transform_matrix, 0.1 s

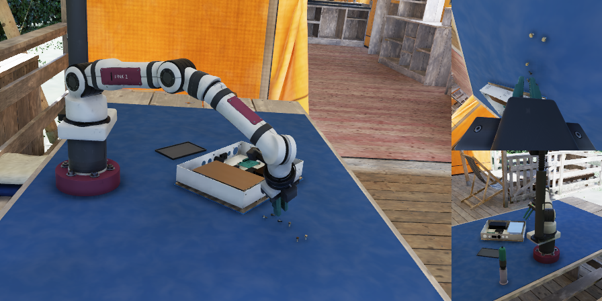R 503 -193 47, 20 54 -82, -79 -41 -46, 11. Camera 283 -1167 557, 7 93 -35, 100 -5 8
matrix: 0.583 -0.786 0.203 0.503 -0.738 -0.409 0.536 -0.193 -0.338 -0.463 -0.819 0.047; gripper: 0.011

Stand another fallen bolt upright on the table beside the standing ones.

matrix: 0.727 -0.674 0.135 0.503 -0.649 -0.608 0.458 -0.189 -0.226 -0.420 -0.879 0.047
